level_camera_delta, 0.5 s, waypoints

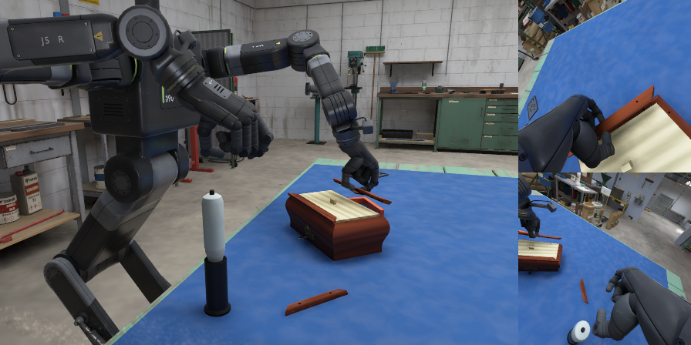R -38 126 601, 5 96 26, 98 0 -19, 20, tips 17 22 107, 17 71 108, 6 43 74, -10 40 66, -21 39 60. L 244 288 953, -24 97 -6, -90 -24 -35, 8, tips 17 -30 107, 18 -62 108, 6 -45 63, -10 -42 56, -22 -42 52. Base. Camera 401, 0 24 97, 100 1 0

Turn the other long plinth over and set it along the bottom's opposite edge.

R500500500500500500501t500500500i500500500m500500500r500500500l500500500 L496511500502500503492t501498498i501506497m500500500r500500500l500500500 B500500500
